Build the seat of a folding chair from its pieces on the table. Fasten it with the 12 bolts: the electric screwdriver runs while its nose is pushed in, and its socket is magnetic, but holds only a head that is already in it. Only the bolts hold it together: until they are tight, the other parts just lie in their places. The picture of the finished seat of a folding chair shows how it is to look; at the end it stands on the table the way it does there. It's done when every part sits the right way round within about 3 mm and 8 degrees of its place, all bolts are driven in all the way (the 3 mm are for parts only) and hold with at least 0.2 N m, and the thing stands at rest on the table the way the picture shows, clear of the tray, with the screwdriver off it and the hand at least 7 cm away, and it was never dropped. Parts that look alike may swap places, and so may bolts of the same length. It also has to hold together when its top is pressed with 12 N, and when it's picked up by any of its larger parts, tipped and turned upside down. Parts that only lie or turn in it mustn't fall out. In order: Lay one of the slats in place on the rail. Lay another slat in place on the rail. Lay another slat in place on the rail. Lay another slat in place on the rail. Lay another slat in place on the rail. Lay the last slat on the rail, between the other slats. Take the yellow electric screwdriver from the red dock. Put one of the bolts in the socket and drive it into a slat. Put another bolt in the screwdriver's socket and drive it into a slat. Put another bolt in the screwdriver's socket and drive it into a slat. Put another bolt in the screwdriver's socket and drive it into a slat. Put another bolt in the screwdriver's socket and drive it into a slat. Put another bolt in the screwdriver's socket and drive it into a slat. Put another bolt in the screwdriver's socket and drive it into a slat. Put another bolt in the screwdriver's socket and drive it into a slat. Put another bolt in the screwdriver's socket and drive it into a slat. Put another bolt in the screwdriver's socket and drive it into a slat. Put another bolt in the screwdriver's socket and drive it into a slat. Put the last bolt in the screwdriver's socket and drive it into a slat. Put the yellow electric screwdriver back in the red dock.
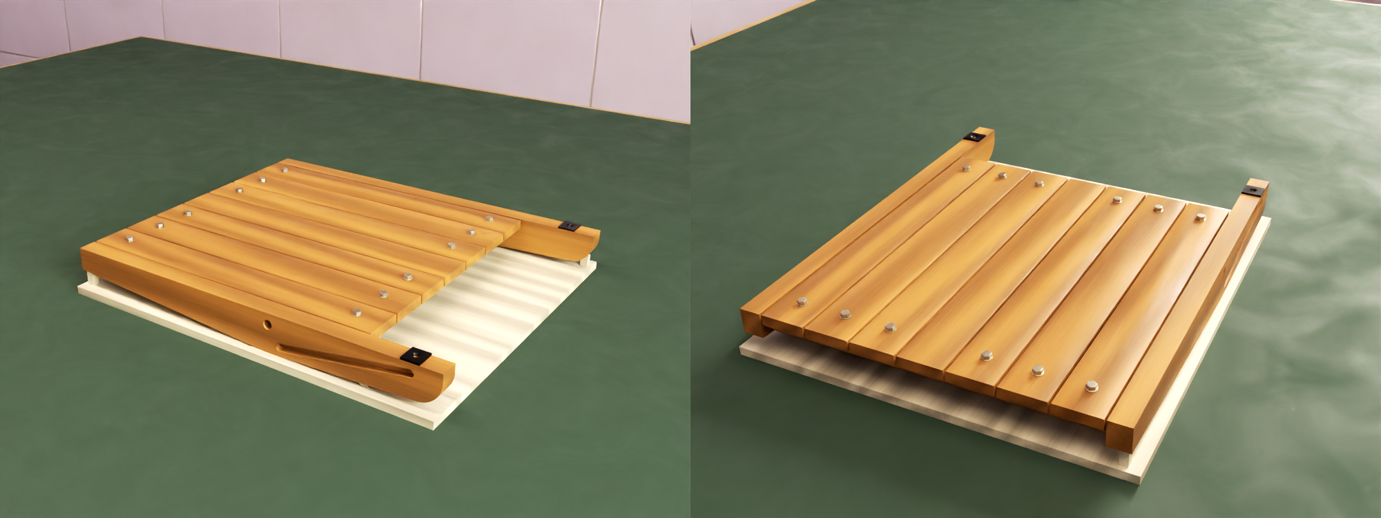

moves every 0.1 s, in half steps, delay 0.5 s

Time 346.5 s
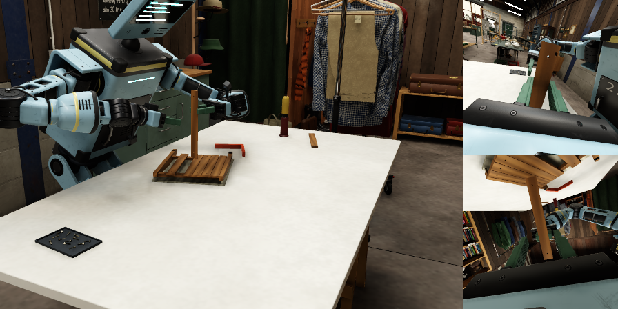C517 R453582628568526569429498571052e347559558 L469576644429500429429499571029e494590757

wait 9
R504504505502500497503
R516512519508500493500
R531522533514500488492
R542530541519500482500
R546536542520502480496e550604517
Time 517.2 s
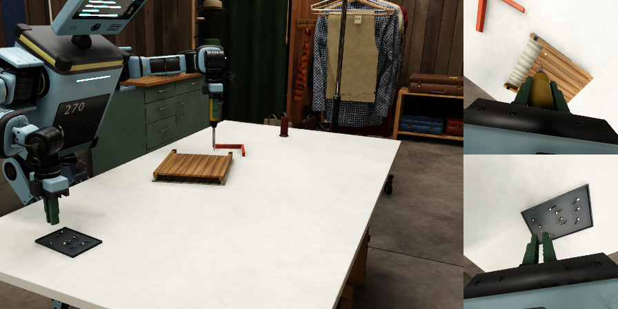C517 R387628518500600500576500435009e313558535 L486589682500600500523500403034e462544754

R498536496 L500516500
R500528497 L500512500
R500518500 L500508500
R500510500 L500506500
R500506500 L500506500
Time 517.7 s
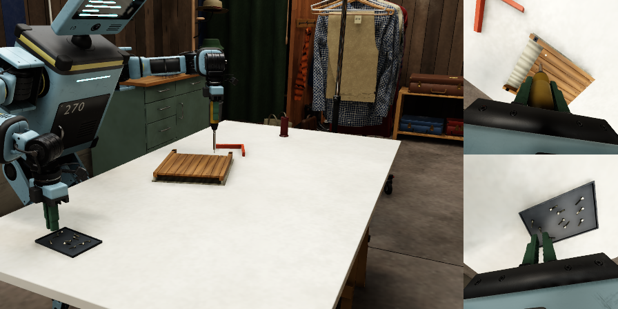C517 R386634517500600500576500435009e314560535 L486593682500600500523500403034e462546755

L500506500
L500508500
L501508498500502500500
L503508500
L502508501
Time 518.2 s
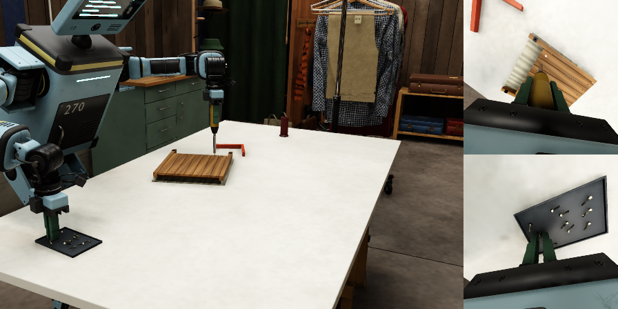C517 R386639517500600500576500435009e315561535 L487595682501600500523500403034e462547755

L499508502
hold
hold
L498498499
hold
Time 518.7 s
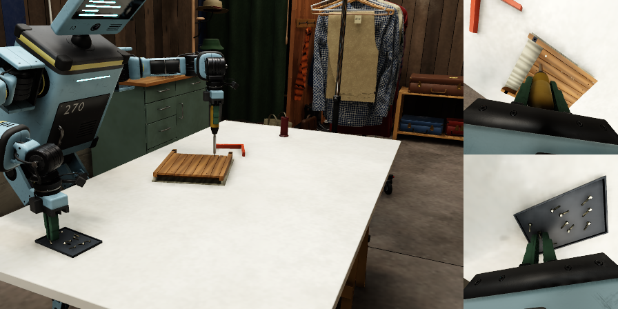C517 R386639517500600500576500435009e315561535 L487597682501600500522499403034e462548755

L500498497
hold
L501498498499500502500
hold
hold
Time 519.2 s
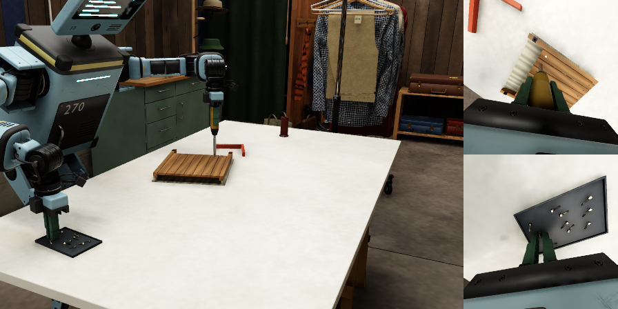C517 R386639517500600500576500435009e315561535 L487597682501600500522499403034e462548755

hold
hold
hold
hold
hold
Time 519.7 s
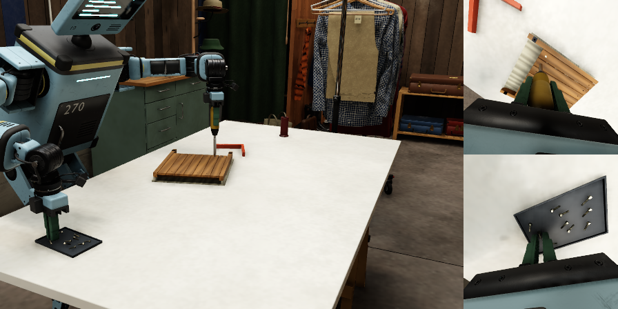C517 R386639517500600500576500435009e315561535 L487597682500600500522500403034e462548755

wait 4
R500502500500500500491 L498500499
L498502499
L500506500499498502500
L501508498
L501510498
L500510500
L500510500
L500510500
R500498500
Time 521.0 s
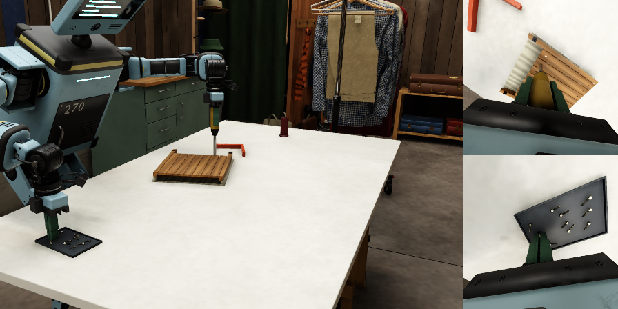C517 R386639517500600500576500435002e315561535 L487598682500600500523500403034e462548755

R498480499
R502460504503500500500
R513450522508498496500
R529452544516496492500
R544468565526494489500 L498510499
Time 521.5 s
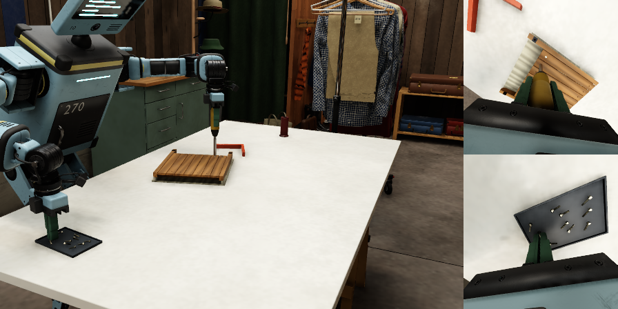C517 R386639517500600500576500435002e315561535 L487598682500600500523500403034e462549755

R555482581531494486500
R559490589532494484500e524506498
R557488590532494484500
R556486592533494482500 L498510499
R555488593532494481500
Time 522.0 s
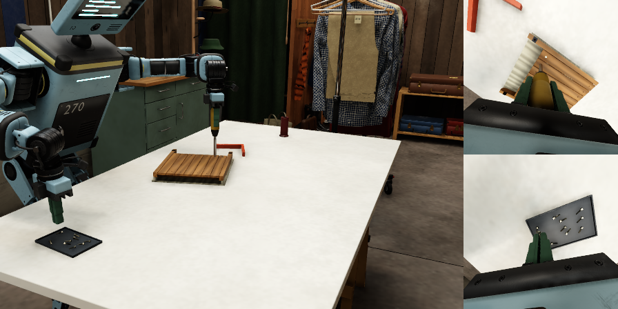C517 R393627528506599514578504438003e314559535 L487598682501600500523500403034e462549755

R556486592532494481500 L498510499
R555484591532494481500e529516502
R554484588532494481500
R554486588530494480500
R554488585530494480500 L500508497
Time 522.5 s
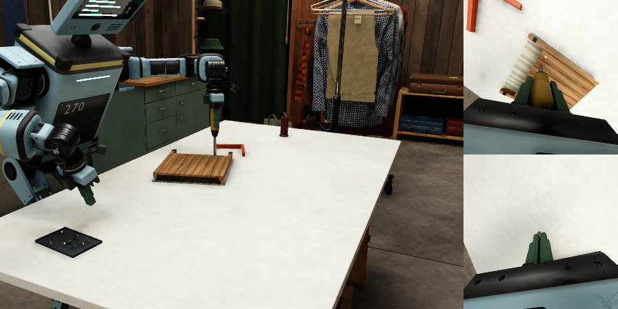C517 R408624553520588543582508444002e321563535 L487598682501600500523500403034e462549755

R553486582530496480500
R553486582532496481500
R554486585530496480500e539538514 L500508500
R553482582531496478500
R551482578531498478500
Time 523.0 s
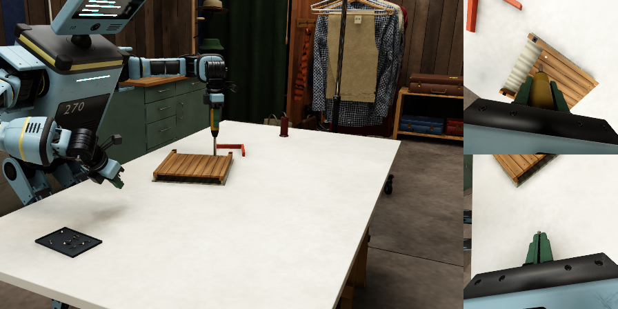C517 R422620575530570565587508451002e329569536 L487599682501600500524500403034e462549754

R551484578530498480500 L498508499
R550484580528498479500
R542484574526500482500
R533486562521500486500 L498508499
R523490542514500488500
